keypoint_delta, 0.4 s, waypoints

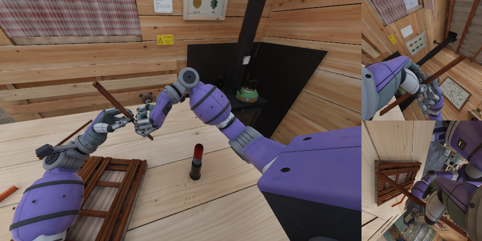R -154 252 307, -97 25 0, 10 38 -92, 12, tips 17 28 106, 18 66 107, 6 44 74, -10 40 66. L -165 226 298, 98 -21 -1, 7 36 -93, 7, tips 16 -37 124, 24 -59 125, 6 -58 125, -10 -43 56. Base. Head -37 39. Camera 512, 0 62 78, 100 0 0

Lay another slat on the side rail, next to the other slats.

R547487503502511506502506495t500500500i500500500m500500500r500500500 L500499501500499504501504491t501492498i499505498m500505498r500501501 B500500500
